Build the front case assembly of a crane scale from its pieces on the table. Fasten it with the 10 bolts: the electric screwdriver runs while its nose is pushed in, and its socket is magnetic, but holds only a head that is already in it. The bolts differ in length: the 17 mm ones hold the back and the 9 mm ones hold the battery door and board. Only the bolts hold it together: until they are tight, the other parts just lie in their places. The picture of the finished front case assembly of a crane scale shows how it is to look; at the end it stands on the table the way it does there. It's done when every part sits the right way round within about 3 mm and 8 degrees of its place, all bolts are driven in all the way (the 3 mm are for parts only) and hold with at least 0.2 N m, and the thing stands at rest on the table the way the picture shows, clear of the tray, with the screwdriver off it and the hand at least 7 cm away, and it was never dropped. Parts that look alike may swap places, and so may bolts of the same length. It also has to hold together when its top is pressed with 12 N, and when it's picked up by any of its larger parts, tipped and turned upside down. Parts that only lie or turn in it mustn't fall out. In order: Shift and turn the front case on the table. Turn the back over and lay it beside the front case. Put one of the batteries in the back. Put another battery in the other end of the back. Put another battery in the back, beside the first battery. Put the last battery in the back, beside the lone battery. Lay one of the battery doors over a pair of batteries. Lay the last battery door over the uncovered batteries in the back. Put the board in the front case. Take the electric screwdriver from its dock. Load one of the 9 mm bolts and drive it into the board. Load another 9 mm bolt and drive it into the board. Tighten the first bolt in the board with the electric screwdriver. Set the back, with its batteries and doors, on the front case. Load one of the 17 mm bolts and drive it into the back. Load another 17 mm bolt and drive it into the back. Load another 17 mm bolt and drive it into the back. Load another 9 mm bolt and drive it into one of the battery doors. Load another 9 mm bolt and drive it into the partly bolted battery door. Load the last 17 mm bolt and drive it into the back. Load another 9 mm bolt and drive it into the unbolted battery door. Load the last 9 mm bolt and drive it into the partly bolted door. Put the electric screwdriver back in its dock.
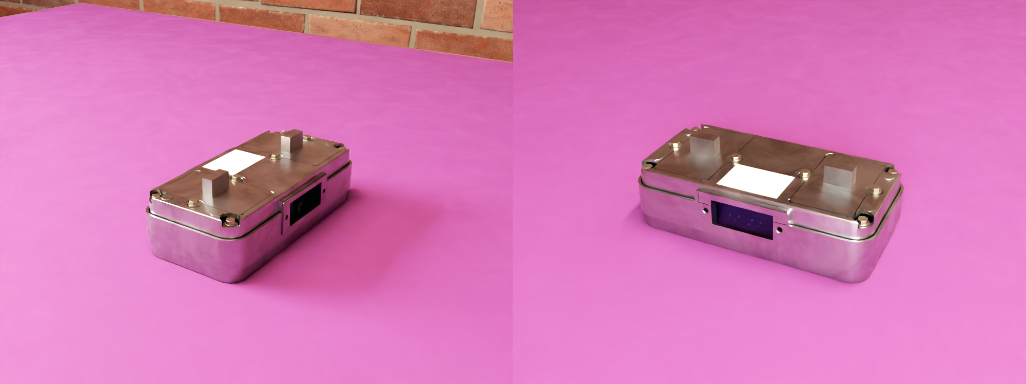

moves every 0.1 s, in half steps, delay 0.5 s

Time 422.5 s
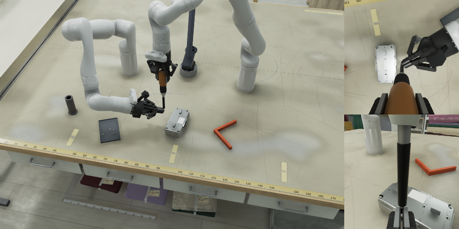C546 R482806549590539520522500403002e397706570 L486756549500600500407500537036e554668587

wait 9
L500500502
L503500503
hold
hold
L500500498
hold
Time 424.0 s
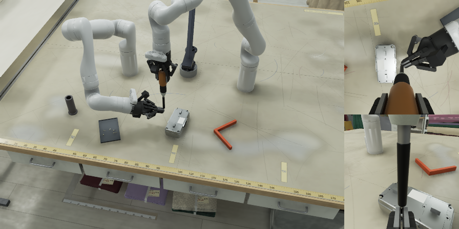C546 R482806549590540520522499403002e397706570 L486756549500600500407500537036e554668588

L500500498
hold
hold
hold
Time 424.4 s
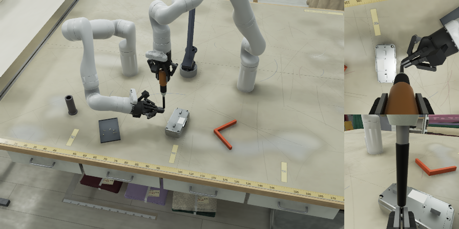C546 R482806549590540520522499403002e397706570 L486756550500600499407500537036e554667588

hold
hold
hold
hold
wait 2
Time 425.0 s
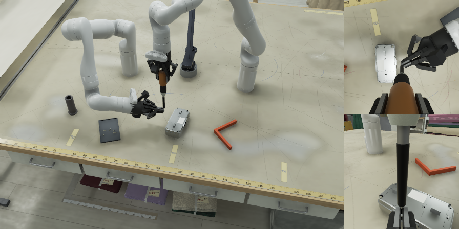C546 R482806549590540520522499403002e397706570 L486756549500600500407500537036e554667588

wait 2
L500500500500498500500
L500500500500478500500
L500500498500456500500
L500500500500444500500
L498500500500442500500
L498500502498444500500
L500500500498446500500
L500500500500464500500
hold
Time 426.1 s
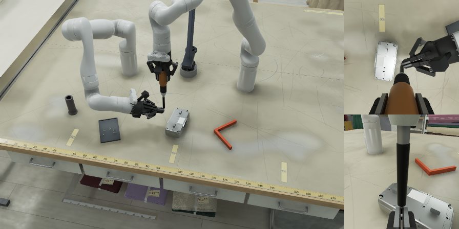C546 R482806549590540520522499403002e397706570 L486756549500600500401500516036e554667588

hold
hold
hold
hold
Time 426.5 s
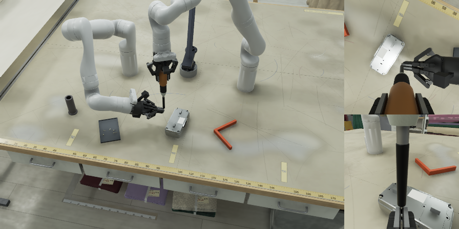C546 R482806549590540520522499402002e397706570 L486756550500600500403500475036e552667591

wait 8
L502500500
hold
hold
L500502500
hold
hold
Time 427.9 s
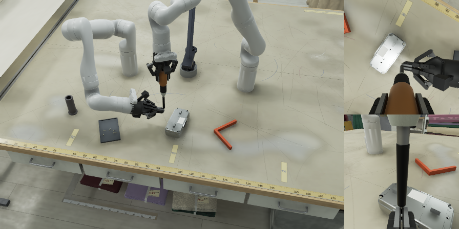C546 R482806549590540520522499403002e397706570 L486756550500600500404500473036e552668591

hold
hold
hold
L500498500
hold
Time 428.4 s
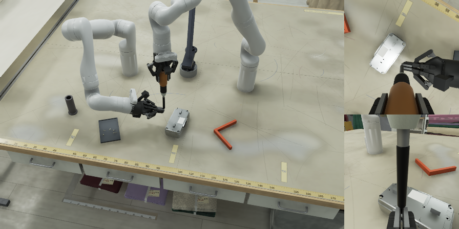C546 R482806549590540520522500403002e397706570 L486756550500600500404500473036e552667591

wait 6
R500502500502500500514
R500502500502500500506
R500500500500500500500
hold
hold
hold
hold
L504496501
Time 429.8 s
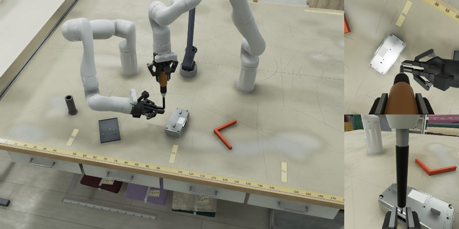C546 R482806549590539521522500403021e397706570 L486756550500600500404500473036e552667591

R498500500500502502500 L506496501
R489502505503506505500 L511496502
R485502505507512513500 L515496501
R496502501513522524500 L526496498
R520502496517532533500 L536498488
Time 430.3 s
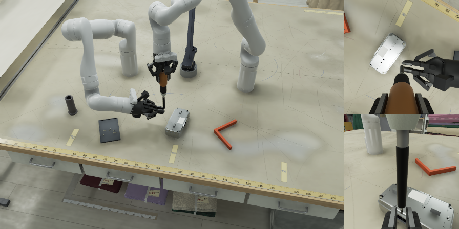C546 R482806549590539520522500403012e397706570 L486756550500600500404500473036e552667591

R546504486520540537500 L539504463
R565504478518544537500 L536510439
R573502476516544535500 L534516423
R568502475515544532500e615440540 L533520419
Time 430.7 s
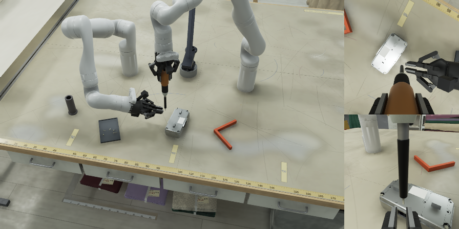C546 R480806550589543517518503402012e397703572 L488756550500600500404500473036e554666592

R560506477511538524500 L531522428
R553514480506530519500 L525528447
R535524482503518512500 L512526473498500500500
R522530489 L504524491
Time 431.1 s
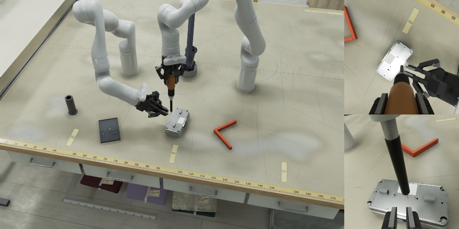C546 R489807547578562502488518402012e413687579 L496757543500600500404500474036e558665590

R508530492 L500522498
R506520499 L500516500
R500516500
R499516504
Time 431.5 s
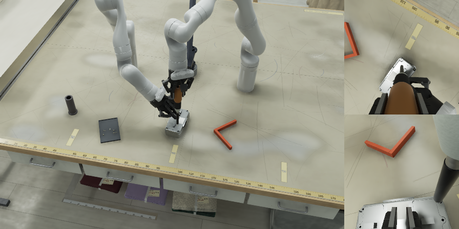C546 R502809542564576488458522412012e433679585 L502762528500600501404500473036e557668582

R502516508
R502518508 L500498500
R502518508
hold
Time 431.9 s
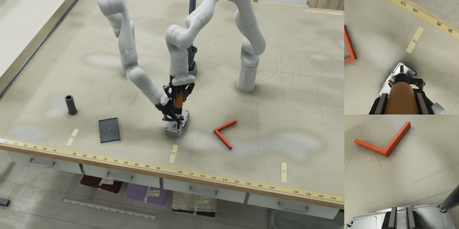C546 R505815541562577487455521413012e435683580 L503768527500600500404500473036e556669581

hold
hold
hold
hold
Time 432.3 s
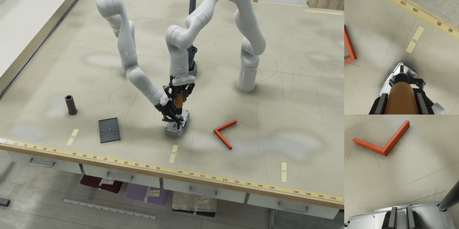C546 R505815541562577485455520413012e434683580 L503768527500600500404500473036e557669581

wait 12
L500500500
L498502500
L498506500
L500508502
L500508502
L500506500
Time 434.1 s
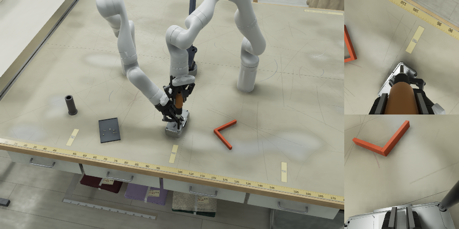C546 R505815541562577485455520413012e434683580 L503768527500600500404500473036e557669581

L500504498
hold
hold
hold
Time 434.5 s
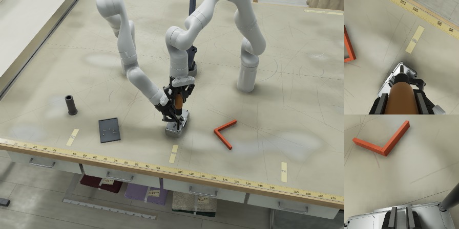C546 R505815541562577485455520413012e434683580 L503770527500600500404500473036e556669581

hold
hold
hold
hold
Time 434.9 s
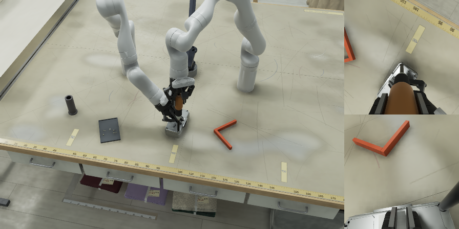C546 R505815541562577485455520413012e434683580 L503771527500600500404500473036e556669581

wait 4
L500500500
L500504500
L500508500
L500508502
L502506502
L502506502
L502510502
hold
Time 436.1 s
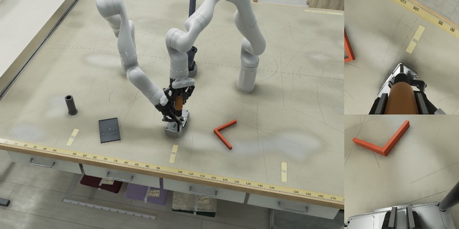C546 R505815541562577485455520413012e434683580 L503771527500600500404500473036e556669581

L500510502
L502510502
hold
hold
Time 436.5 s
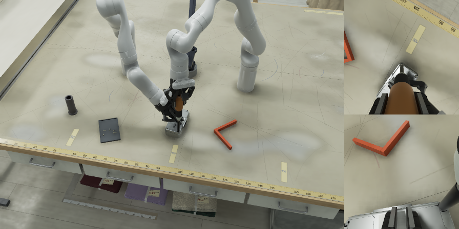C546 R505815541562577485455520413012e434683580 L503772527500600499404500473036e556669581

hold
hold
hold
L500510502
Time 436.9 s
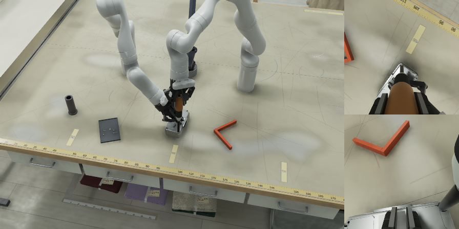C546 R505815541562577485455520413012e434683580 L503773527500600499404499473036e556669581

hold
hold
hold
hold
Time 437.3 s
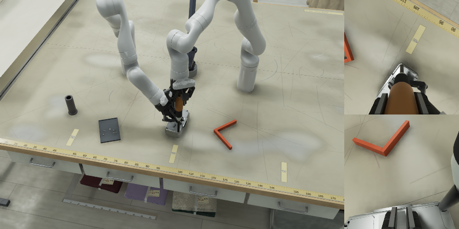C546 R505815541562577485455520413012e434683580 L503773527500600499404499473036e556669581

hold
L500510502
hold
hold
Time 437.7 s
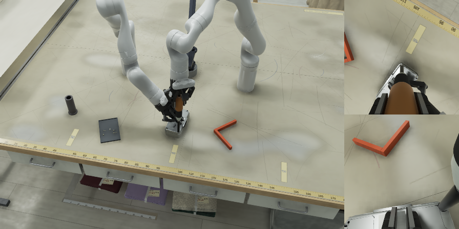C546 R505815541562577485455520413012e434683580 L503773527500600499404500473036e556669581

L500510502
hold
hold
hold
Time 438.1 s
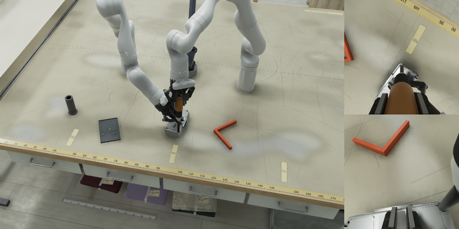C546 R505815541562577485455520413012e434683580 L503773527500600499404500473036e556669581

L500510502
hold
L500512502
hold
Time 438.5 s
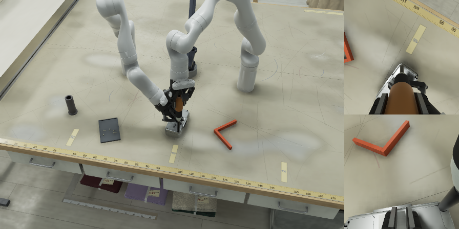C546 R505815541562577485455520413012e434683580 L503773527500600499404500473036e556669581

hold
hold
hold
R500518508
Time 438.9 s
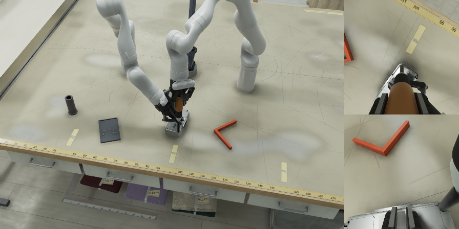C546 R505815541562577485455520413012e434683580 L503774527500600499404500473036e556669581

hold
L503510503
hold
L502510502
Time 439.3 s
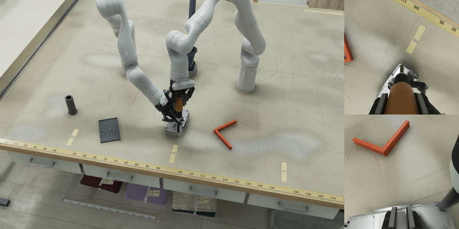C546 R505815541562577485455520413012e434683580 L503774527500600499404500473036e556669581

hold
hold
L500512502
hold
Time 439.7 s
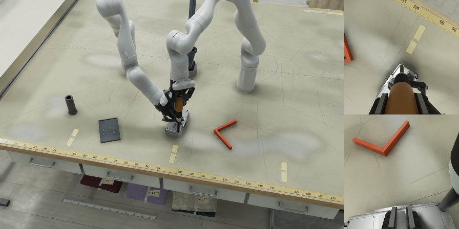C546 R505815541562577485455520413012e434683580 L503774527500600499404499473036e556669581

hold
L502510502
hold
hold
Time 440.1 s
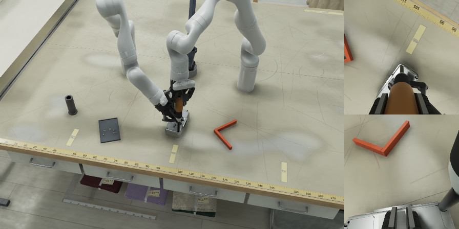C546 R505815541563577485455520413012e433683580 L503774527500600499404499473036e556669581

hold
hold
hold
L502512502
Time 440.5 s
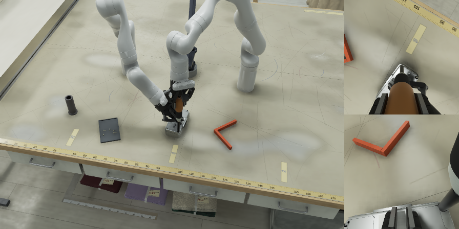C546 R505815541563577485455520413012e434683580 L503774527500600499404499473036e556669581

hold
hold
hold
hold
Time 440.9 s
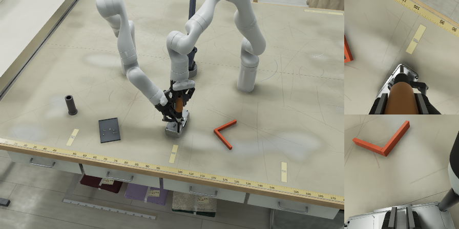C546 R505815541563577485455520413012e433683580 L503774527500600499404499473036e556669581

hold
hold
hold
hold
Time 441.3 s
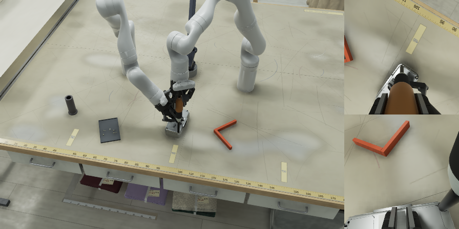C546 R505815541563577485455520413012e433683580 L503775527500600499404499473036e556669581

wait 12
L500508502
L500500500
L500494498
L500486498
L500472498
L498456498
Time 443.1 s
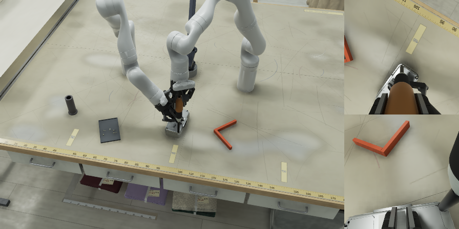C546 R505815541563577485455520413012e433683580 L503774527500600499404499473036e556669581

R499516506 L498458500
R501508504 L500466502
R498494502 L500474500
R493472504 L500486500
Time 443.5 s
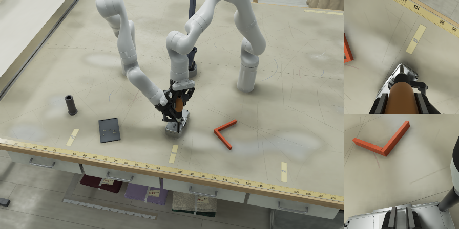C546 R505815541563577485455520413012e433683580 L503773527500600500404500473036e556669580

R482454504500496502500
R468450503495486505500
R450468505494476510500
R433486500490466512500
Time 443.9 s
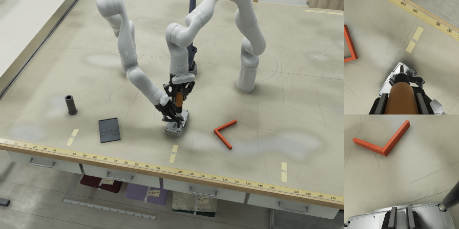C546 R505815541562577486455520413012e434683580 L503765527500600499404500473036e557668582

R418502498489456517496
R405510496488448521500
R399512497487444523500
R395510496485442524500
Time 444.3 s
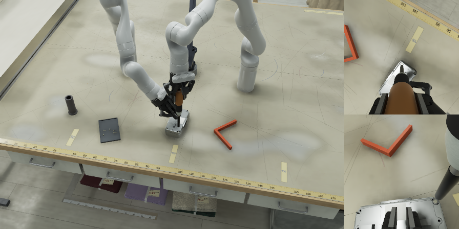C546 R500806542561578489461518410012e435677587 L503764527500600500404500473036e557668582

R395506496484442522500
R395506498485442524500
R393510499485442524500
R395508496485440524500
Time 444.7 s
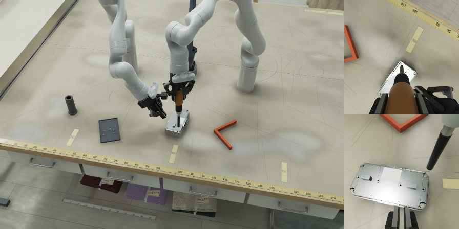C546 R482806542552585500491506401006e434675589 L503764527500600500404500473036e557668582

R394506494485442524500
R396506492483442524500
R392506491483442524500
R394506494485444524500
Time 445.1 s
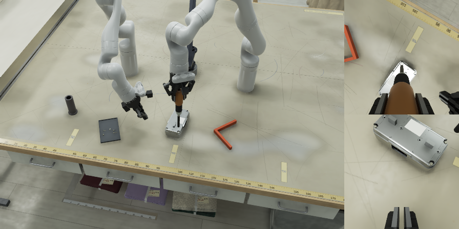C546 R460808541536593508533496406006e431676588 L503764527500600500404500473036e557668582

R405512496486450521500
R428528499489460517500
R453538500492472512500
R480536500
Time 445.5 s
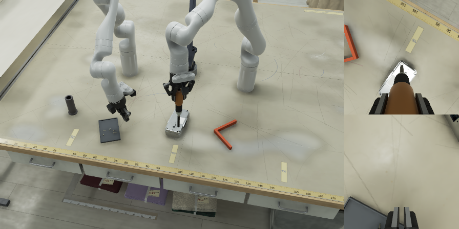C546 R435809539514599506574494433006e427675590 L503764527500600500404500473036e557668582

R496524499
R500512500
R500504500
hold
